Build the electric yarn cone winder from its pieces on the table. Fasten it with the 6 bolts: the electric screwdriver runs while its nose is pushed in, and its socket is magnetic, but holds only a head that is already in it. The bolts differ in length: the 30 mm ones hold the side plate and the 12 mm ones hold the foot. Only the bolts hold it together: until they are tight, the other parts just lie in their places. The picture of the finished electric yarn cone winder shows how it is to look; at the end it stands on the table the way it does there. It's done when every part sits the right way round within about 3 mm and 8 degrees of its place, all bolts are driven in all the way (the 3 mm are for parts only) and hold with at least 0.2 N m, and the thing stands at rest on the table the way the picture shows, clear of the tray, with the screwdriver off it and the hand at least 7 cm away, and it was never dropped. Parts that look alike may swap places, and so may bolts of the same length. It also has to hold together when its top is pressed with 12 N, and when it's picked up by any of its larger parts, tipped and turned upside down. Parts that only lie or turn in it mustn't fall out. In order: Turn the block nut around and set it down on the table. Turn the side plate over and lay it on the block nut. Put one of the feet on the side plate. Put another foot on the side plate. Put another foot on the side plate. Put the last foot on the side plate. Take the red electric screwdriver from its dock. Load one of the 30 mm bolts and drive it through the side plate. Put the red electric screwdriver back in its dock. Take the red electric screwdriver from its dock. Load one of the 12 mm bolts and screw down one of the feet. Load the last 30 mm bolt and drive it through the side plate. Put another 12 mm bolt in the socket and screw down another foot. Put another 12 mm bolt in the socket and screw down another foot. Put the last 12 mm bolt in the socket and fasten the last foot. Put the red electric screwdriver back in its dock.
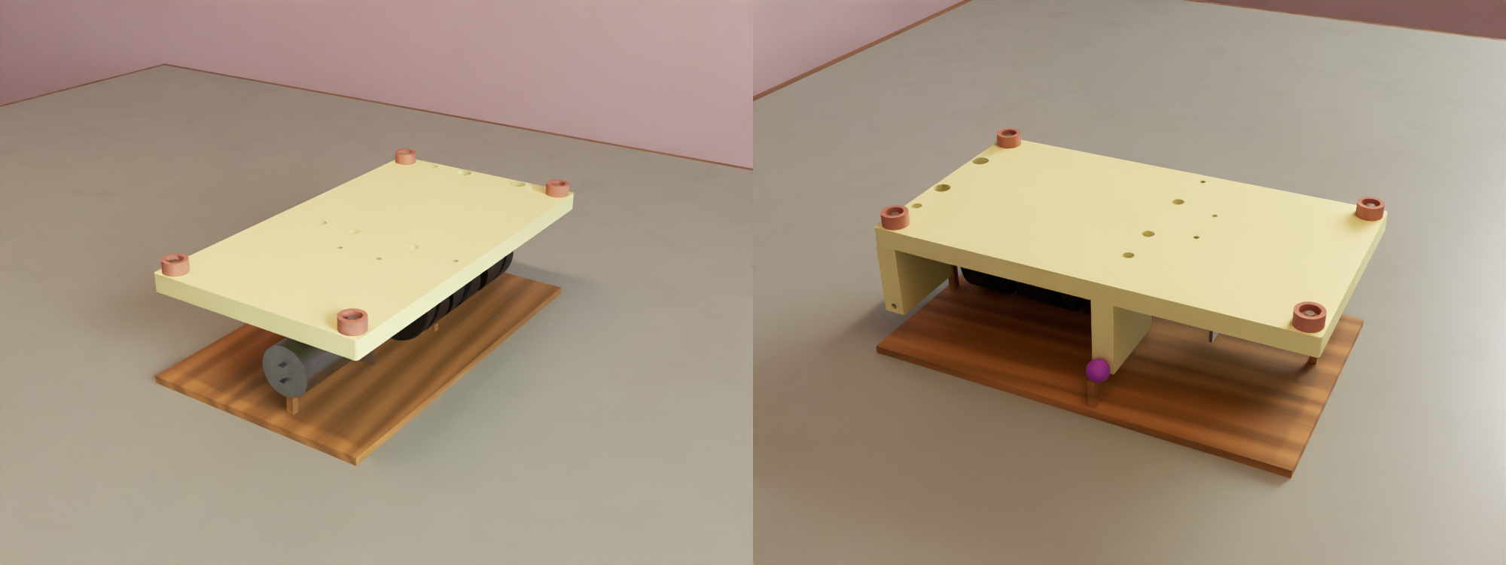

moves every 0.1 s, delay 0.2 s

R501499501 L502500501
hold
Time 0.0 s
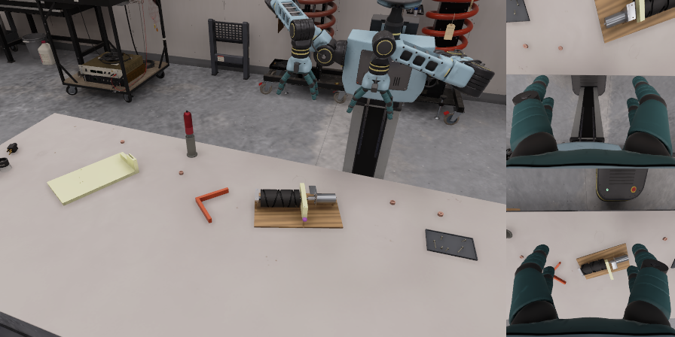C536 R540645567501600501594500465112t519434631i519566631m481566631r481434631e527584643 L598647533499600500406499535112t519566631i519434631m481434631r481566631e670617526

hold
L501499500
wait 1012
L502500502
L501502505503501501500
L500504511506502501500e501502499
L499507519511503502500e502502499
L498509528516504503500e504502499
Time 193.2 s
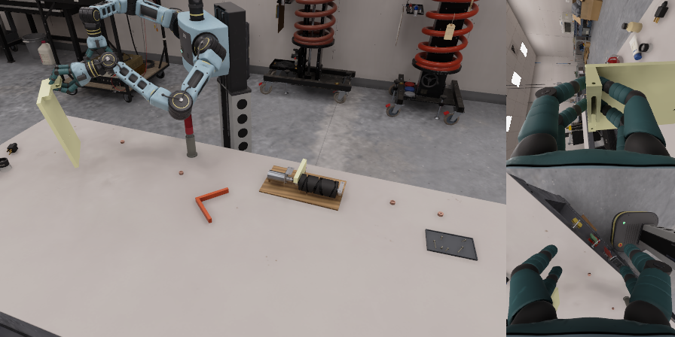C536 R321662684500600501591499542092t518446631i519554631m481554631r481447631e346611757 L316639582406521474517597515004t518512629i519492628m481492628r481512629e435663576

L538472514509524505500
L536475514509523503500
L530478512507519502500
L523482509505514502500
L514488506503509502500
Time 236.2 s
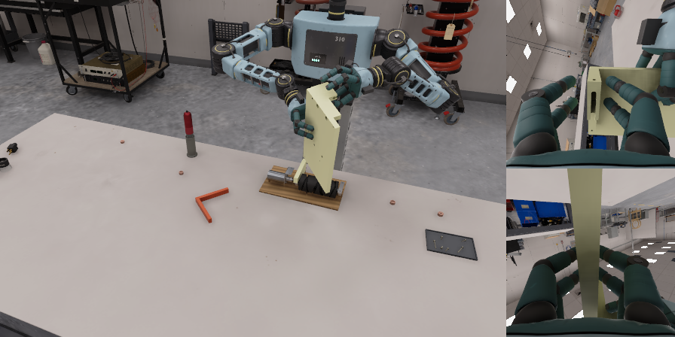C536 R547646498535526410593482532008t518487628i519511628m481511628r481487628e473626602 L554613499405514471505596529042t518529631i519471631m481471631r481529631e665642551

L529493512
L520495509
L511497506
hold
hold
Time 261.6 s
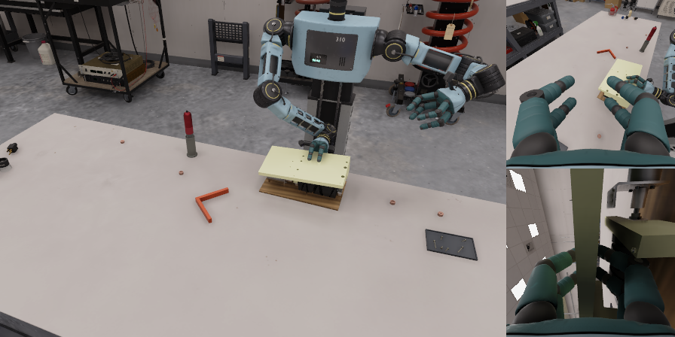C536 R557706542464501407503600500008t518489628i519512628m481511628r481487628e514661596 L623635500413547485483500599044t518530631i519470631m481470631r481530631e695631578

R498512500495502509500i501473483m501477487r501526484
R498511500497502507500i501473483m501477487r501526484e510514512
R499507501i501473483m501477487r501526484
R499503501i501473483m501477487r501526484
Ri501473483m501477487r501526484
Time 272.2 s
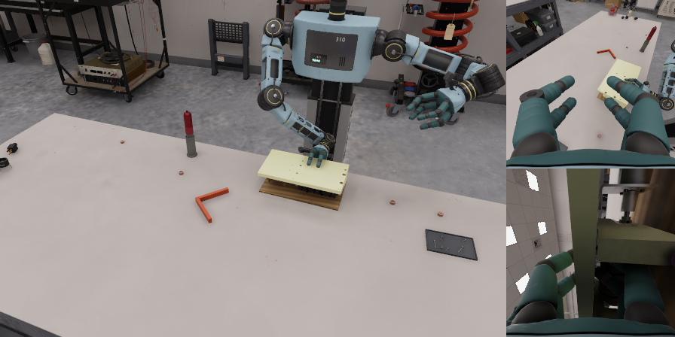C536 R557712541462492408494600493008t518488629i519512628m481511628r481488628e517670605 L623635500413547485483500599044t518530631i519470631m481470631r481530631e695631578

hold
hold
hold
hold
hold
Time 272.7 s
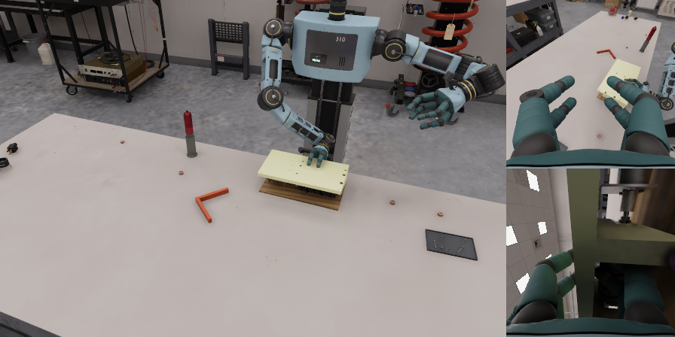C536 R557712541462492408494600493008t518488629i519512628m481511628r481487628e517671606 L623635501413547485483500599044t518530631i519470631m481470631r481530631e695631578

hold
hold
Rr500527483
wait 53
Rm500479489
hold
hold
hold
hold
hold
hold
hold
hold
hold
hold
hold
hold
hold
hold
hold
hold
hold
hold
hold
hold
hold
hold
hold
hold
hold
hold
hold
hold
hold
hold
hold
Rt501508496i500478487m500483492r500523486
Rt501506498i500481490m500486494r500520489
Rt500503499i500489495m500492497r500512495
Rt499501500i500499500m500499500r500501500
R499499501t499499500i500502500m500502500r500498500
Rt500498500i500502500m500502500r500498500
hold
hold
R500500502t500498500i500501500m500502500r500499500
R501500505
R503500510t500498500i500502500r500499500e500505508
R506500518t500496501i500503501m500503501r500497501e499509514
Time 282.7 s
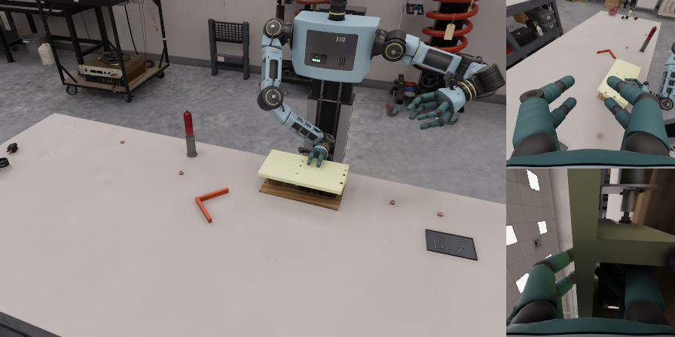C536 R557712541462491408494600493015t518484629i519516629m481515628r481484629e517671607 L623635501413547485483500599044t518530631i519470631m481470631r481530631e695630578

R508500526t500495502i500505502m500505502r500495502e499513520
R511500534t500495502i500505502m500506502r500495502e500516526
R513500538i500505502m500505502r500495502e502517531
R514500539t500498500m500504501r500497501e504517534
R513500536e505515532
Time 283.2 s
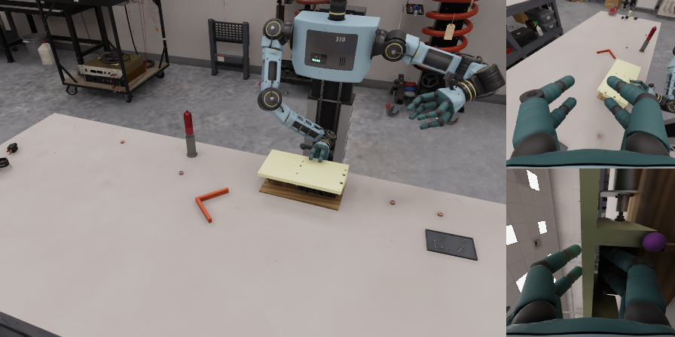C536 R561712551462492408494600494026t518479631i519521630m481520630r481479631e517676614 L623635501413547485483500599044t518530631i519470631m481470631r481530631e695630578

R511499530r500499500
R508499522e504508519
Rt500499500
hold
hold
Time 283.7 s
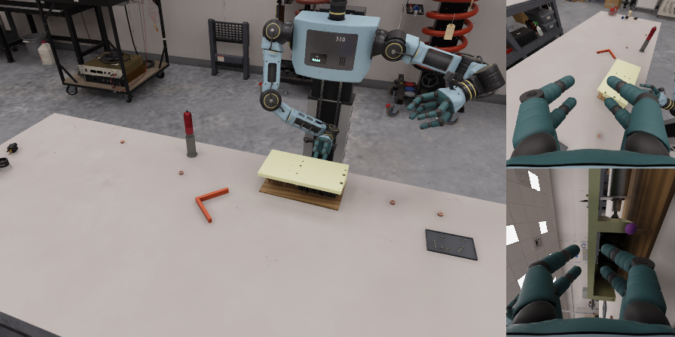C536 R565712562462492408494600493029t518477631i519523631m481523631r481477631e518681624 L623635501413547485483500599044t518530631i519470631m481470631r481530631e695630578

hold
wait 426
R500499501
R501489503e496501505
R502476505e492503511
R503465507e489504518
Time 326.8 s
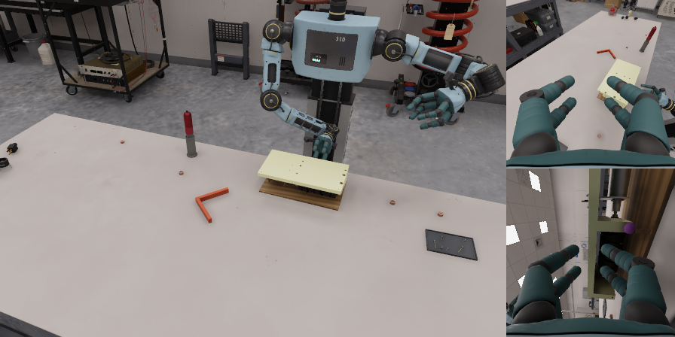C536 R565711562462491408494600493030t518477631i519523631m481523631r481477631e518681625 L623635501413547485483500599044t518530631i519470631m481470631r481530631e695630578

R503459509e489505522
R502467508
R500479505
hold
R499496501499500501500
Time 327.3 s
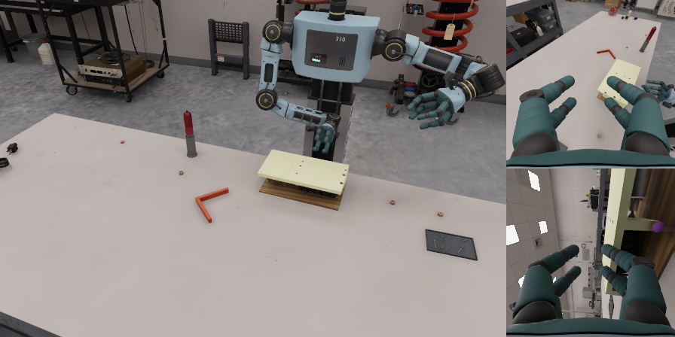C536 R566699565462492408494600494030t518477631i519523631m481523631r481477631e514683631 L623635501413547485483500599044t518530631i519470631m481470631r481530631e695630578

hold
hold
hold
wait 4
B500496500
B500488500
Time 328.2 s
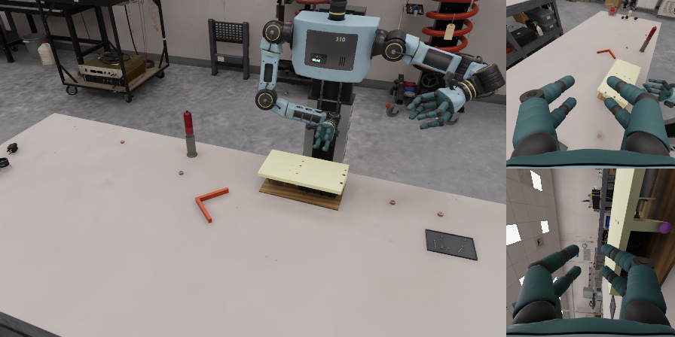C536 R566698565463491408493600493030t518477631i519523631m481523631r481477631e514683631 L623635501413547485483500599044t518530631i519470631m481470631r481530631e695630578

B500479500
B500470500
B500462500
L498499502 B501454500
B501448499
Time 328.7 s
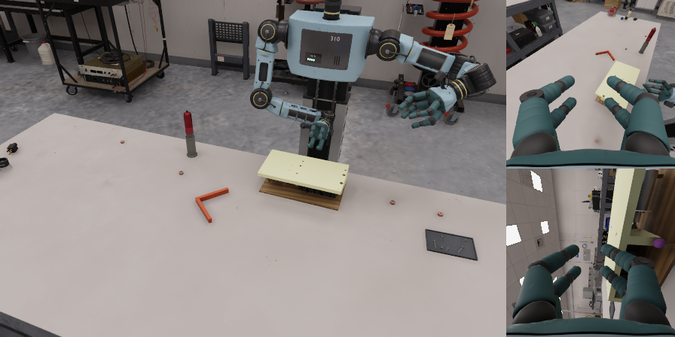C536 R556698568462491408493600493030t518477631i519523631m481523631r481477631e502683636 L613635504413547485483500599044t518530631i519470631m481470631r481530631e683630583

B500442499
B500438500
B501434500
B501432499
B500431499
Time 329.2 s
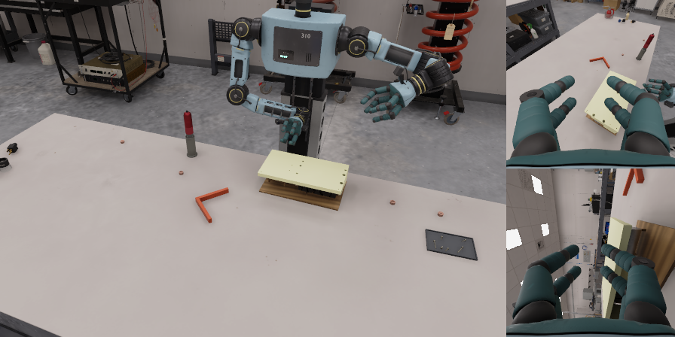C536 R527698579462491408493600493030t518477631i519523631m481523631r481477631e472683647 L584635515413547485483500599044t518530631i519470631m481470631r481530631e653630593

B500431500
B500432500
B501435500
B501439499
B500444499
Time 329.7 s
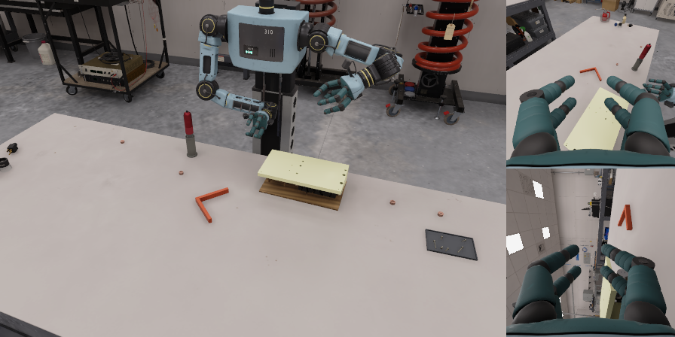C536 R492698592462491408493600493030t518477631i519523631m481523631r481477631e437683660 L548635528413547486484500599044t518530631i519470631m481470631r481530631e618630606

B500450500
B500457500
B500465500
B500473500
B501481500
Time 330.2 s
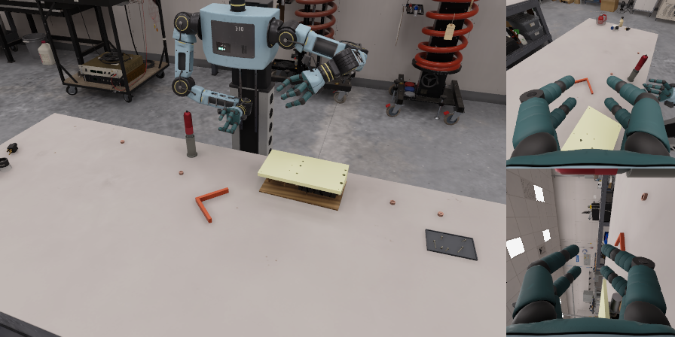C536 R466698601462491408493600493030t518477631i519523631m481523631r481477631e413683669 L522635537413547486484500599044t518530631i519470631m481470631r481530631e594630615

B500490500
hold
hold
hold
hold
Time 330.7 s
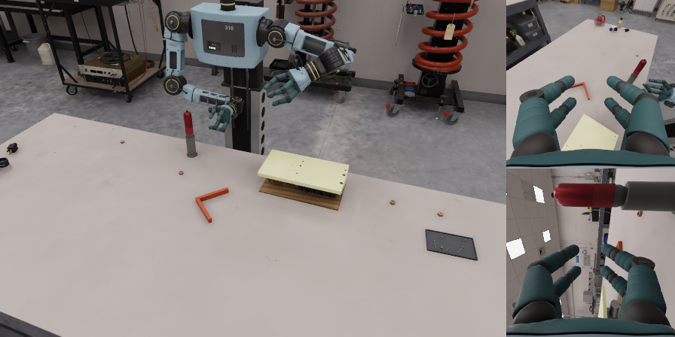C536 R459698604462491408493600493030t518477631i519523631m481523631r481477631e408683670 L516635539413547486484500599044t518530631i519470631m481470631r481530631e589630617

hold
hold
hold
hold
hold
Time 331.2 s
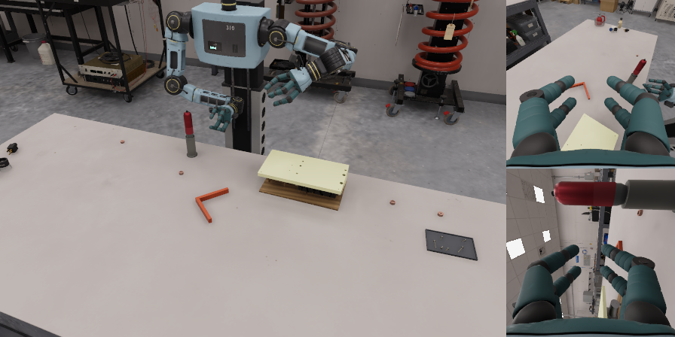C536 R460698604462491408493600493030t518477631i519523631m481523631r481477631e408683670 L516635539413547486484500599044t518530631i519470631m481470631r481530631e589630617

hold
hold
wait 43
R498499502
R489496506503501503500e492501509
R479492511506503506500e483501520
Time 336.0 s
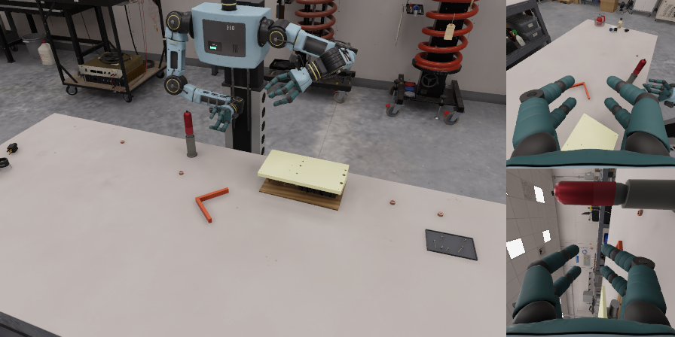C536 R460698604462491408493600493030t518477631i519523631m481523631r481477631e408683671 L516635539413547486484500599044t518530631i519470631m481470631r481530631e589630617

R465487518510505510500e474500534
R454483523513507513500i500501500m500501500r500499500
R447480527515507515500e462493540
R444479527516508516500e462489541
R443480526517507516500
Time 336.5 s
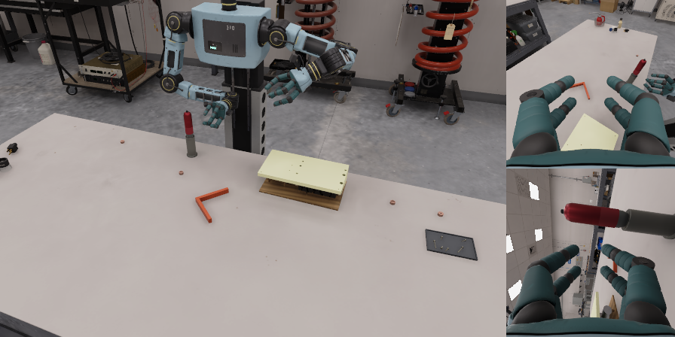C536 R449694609458498409482598506030t518477631i519523631m481523631r481477631e397682682 L516635539413547486484500599044t518530631i519470631m481470631r481530631e589630617

R442482525518507516500
R440486523519506516500
R437490521520506516500
R435496517521505516500
R435501513521505516500t500499500i500501500m500501500r500499500e457462514
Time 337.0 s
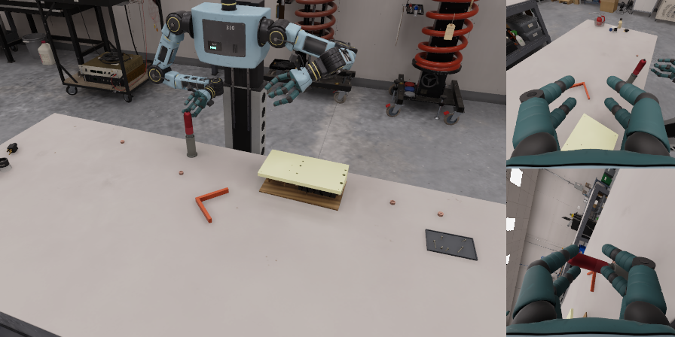C536 R425688618450511414464588532031t518477631i519523631m481524631r481476631e380674695 L516635539413547486484500599044t518530631i519470631m481470631r481530631e589630617

R435507509521504516500
R435513506521504515500
R435518503521504515500
R436522501521503514500
R436524500522502513500
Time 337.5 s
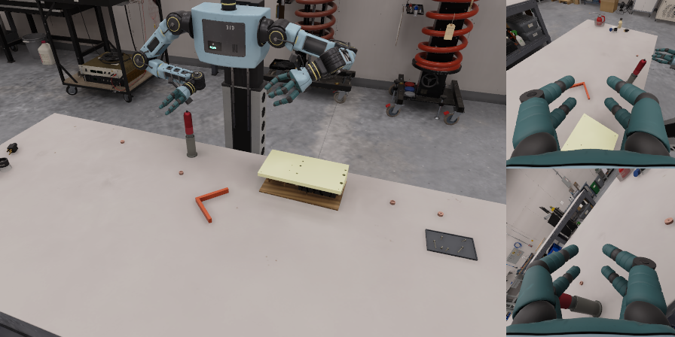C536 R400690622443523421449565556032t518476631i519524631m481524631r481476631e364658700 L516635539413547486484500599044t518530631i519470631m481470631r481530631e589630617

R435524499522501512500
R436524498522501511500
R437524498522500510500t500499500
R439525498523500510500
R440525497523499509500
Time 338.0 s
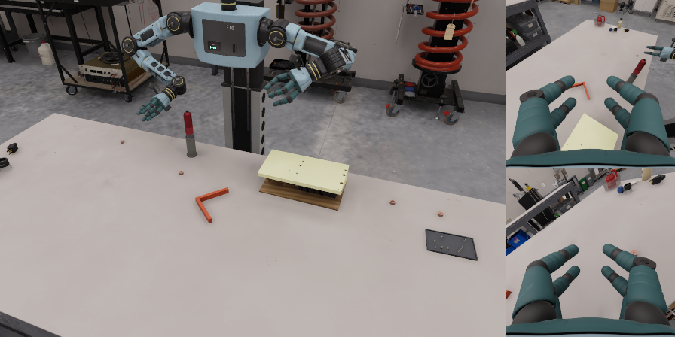C536 R374700621436534431441536572032t518476631i519524631m481524631r481476631e356644701 L516635539413547486484500599044t518530631i519470631m481470631r481530631e589630617

R444525498521499509500
R450526497519499507500
R463529499514499505500
R477531499509499503500
R489528501
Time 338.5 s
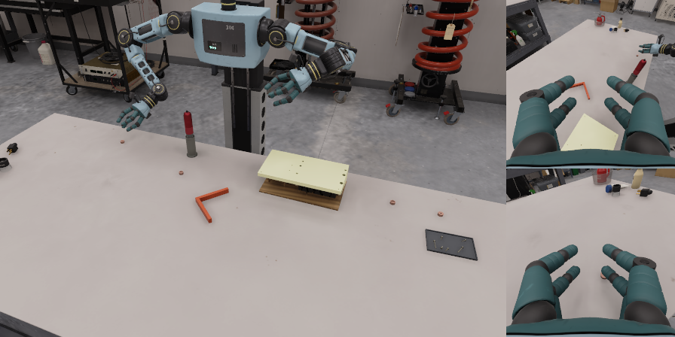C536 R352711620432544441437506577033t518475631i519524631m481524631r481476631e354640701 L516635539413547486484500599044t518530631i519470631m481470631r481530631e589630617

R496522502
R499513502
R501507502
hold
hold
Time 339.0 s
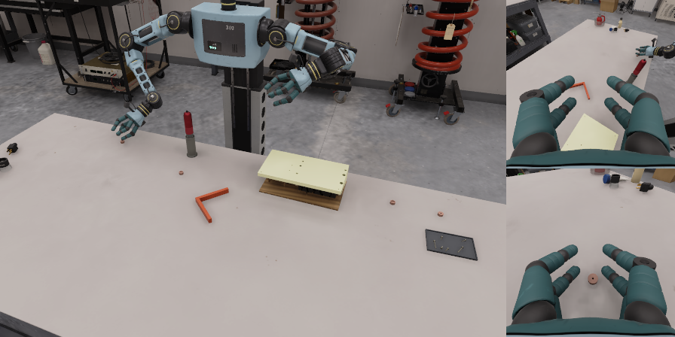C536 R348720620432546443436500577033t518475631i519524631m481524631r481476631e355644699 L516635539413547486484500599044t518530631i519470631m481470631r481530631e589630617

hold
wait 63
R499501501i500498500m500499500r500502500
R498508502t500501500i500500499r500501500
R497514503i500500499
R498516503i500501500r500499500
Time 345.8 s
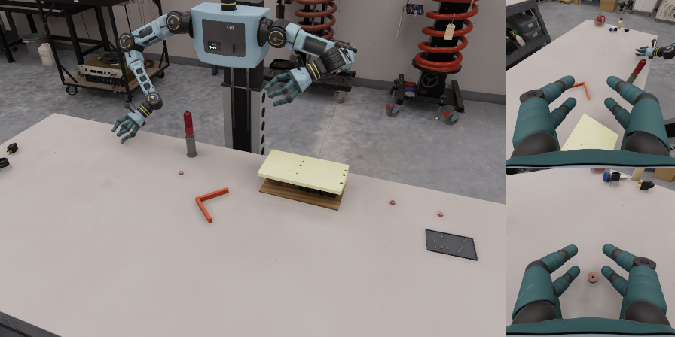C536 R347721620432546443436500577032t518475631i519524631m481524631r481476631e356644699 L516635539413547486484500599044t518530631i519470631m481470631r481530631e589630617

R498514503
R499509502
hold
hold
Ri500498500m500499500r500502500
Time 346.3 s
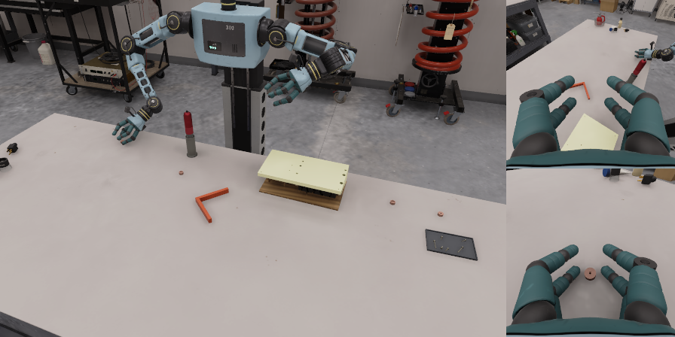C536 R347726620432546443436500577033t518476631i519525631m481524631r481476631e357647698 L516635539413547486484500599044t518530631i519470631m481470631r481530631e589630617

R500500501t500504499i500493498m500494498r500507498
Rt500505499i500491498m500492498r500509498
Rt500507498i500489497m500489497r500511497
Rt500506499i500491498m500491498r500509498
Rt500506499i500493498m500492498r500508498
Ri500495499r500507498
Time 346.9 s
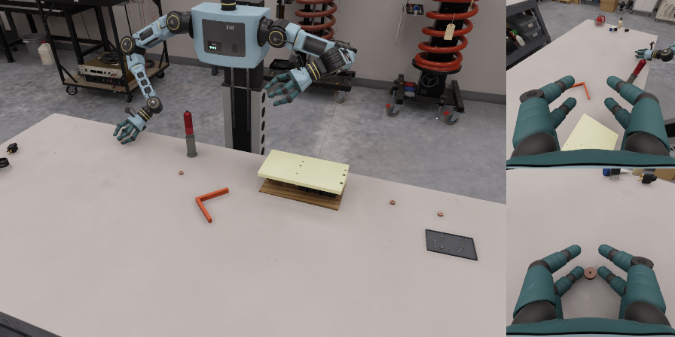C536 R347726620432546443436500577018t518481629i519516629m481516629r481484629e357647698 L516635539413547486484500599044t518530631i519470631m481470631r481530631e589630617

Rt500503499m500493498r500507498
Rt500497502i500506503m500504502r500497502
Rt500498501i500503502m500499500r500502500
Rt500501500i500497500m500494499r500507498
Rt500504499i500493498m500491498r500510497
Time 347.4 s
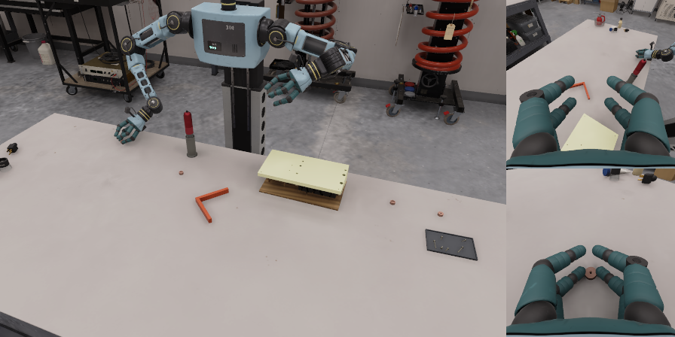C536 R347726620432546443436500577011t518485630i519512629m481516630r481484630e357647698 L516635539413547486484500599044t518530631i519470631m481470631r481530631e589630617

Rt500505499i500492497m500491497r500510497
Ri500495498m500491497
hold
Ri500499500
Rt500498500i500503501m500495498r500505498
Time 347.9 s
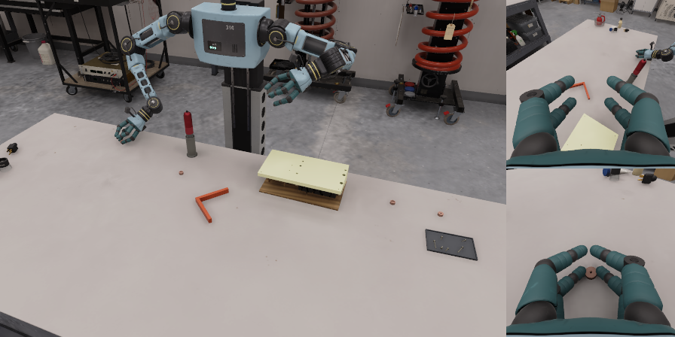C536 R347726620432546443436500577000t518489629i519506627m481515630r481485630e357647698 L516635539413547486484500599044t518530631i519470631m481470631r481530631e589630617

Rt501500500i500501500m500492497r500508497
Ri500499500m500491497r500509497
Rt500501500i500499500
Ri500499500
hold
hold
hold
hold
hold
hold
hold
hold
hold
hold
hold
hold
hold
hold
hold
hold
hold
hold
hold
hold
hold
hold
hold
hold
hold
hold
hold
hold
hold
hold
hold
hold
hold
hold
hold
hold
hold
hold
hold
hold
hold
hold
hold
hold
hold
Rt500498500i500503501m500495498r500506498
Rt500499500i500501500m500492497r500508497
Rt500501500i500499500m500491497r500509497
hold
Rt500501500
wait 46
R500498501
R500495501
R500489501
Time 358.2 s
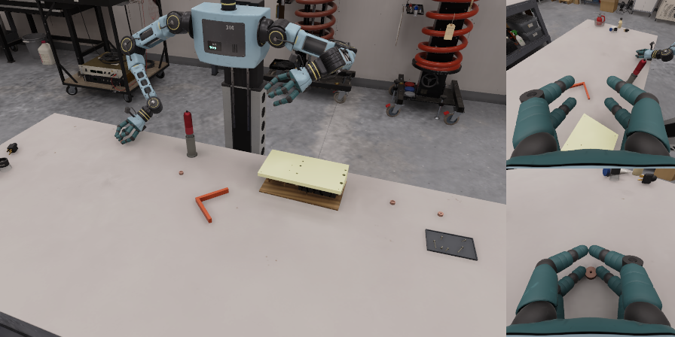C536 R347726620432546443436500577000t518489629i519505627m481515630r481485630e357647698 L516635539413547486484500599044t518530631i519470631m481470631r481530631e589630617

R501484502
R501487501500501500500
R500492501
hold
hold
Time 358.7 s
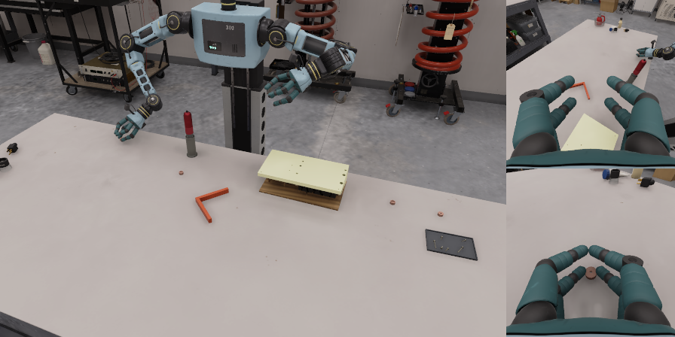C536 R347722621432546444437500577000t518489629i519505627m481515630r481485630e356644699 L516635539413547486484500599044t518530631i519470631m481470631r481530631e589630617

hold
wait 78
R502492500500500498500 L493503501502499500500
R504482498500502496500 L483508502505499500500t500499500
R509478493499506490500 L469515502509498500500e498484490
R515479487497510483500 L458521502513496499500i500501500m500501500r500499500e493494483
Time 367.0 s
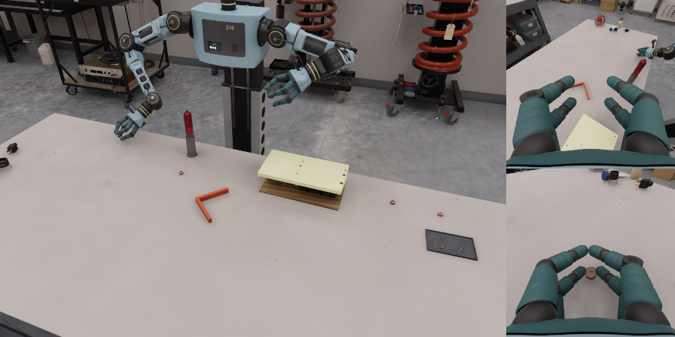C536 R348720620432547444437501578000t518489629i519505627m481515630r481485630e355643700 L514636539413547486483498599044t518530631i519470631m481470631r481530631e589629616

R521484482496514476500 L450525501515495499500
R524488479496515473500 L445526501516495499500t500499500
R525490478496516471500e498501486 L441527502517495499500
R525491477496516471500 L439528504517495498500i500501500m500501500r500499500
R525491477496516471500 L439528505517494498500
